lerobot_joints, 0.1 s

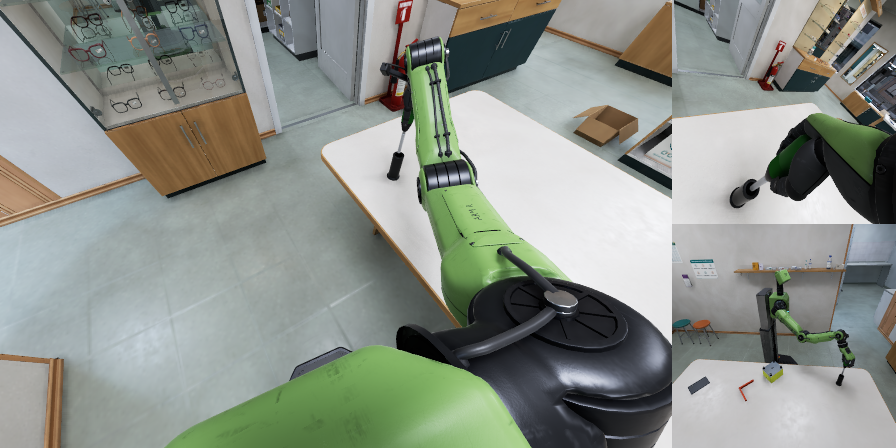R joints 56 29 61 -87 28, 662 -484 1006, 0 1 -100, 66 -75 -1, 28, tips 15 24 124, 23 66 125, 6 67 125, -10 43 55. Torso joints 691. Base. Head -22 56. Camera 117 -28 1435, 52 -21 -83, -38 -93 0
{"j1.pos": 55.6, "j2.pos": 29.4, "j3.pos": 60.7, "j4.pos": -86.7, "j5.pos": 28.4, "grip.pos": 29, "thumb_x.pos": 15.1, "thumb_y.pos": 23.5, "thumb_z.pos": 124.2, "index_x.pos": 23.5, "index_y.pos": 66.4, "index_z.pos": 125.0, "middle_x.pos": 6.5, "middle_y.pos": 66.5, "middle_z.pos": 125.5, "ring_x.pos": -9.9, "ring_y.pos": 43.0, "ring_z.pos": 55.5, "t1.pos": 691.5, "forward.pos": 0.0, "left.pos": 0.0, "turn_left.pos": 0.0, "pan.pos": -22.1, "tilt.pos": 56.0}

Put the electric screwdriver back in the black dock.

{"j1.pos": 55.3, "j2.pos": 29.4, "j3.pos": 60.4, "j4.pos": -86.1, "j5.pos": 28.5, "grip.pos": 14, "thumb_x.pos": 18.6, "thumb_y.pos": 56.3, "thumb_z.pos": 112.2, "index_x.pos": 21.1, "index_y.pos": 49.8, "index_z.pos": 119.5, "middle_x.pos": 6.0, "middle_y.pos": 52.0, "middle_z.pos": 119.2, "ring_x.pos": -9.8, "ring_y.pos": 42.9, "ring_z.pos": 55.4, "t1.pos": 691.6, "forward.pos": 0.0, "left.pos": 0.0, "turn_left.pos": 0.0, "pan.pos": -22.0, "tilt.pos": 55.8}
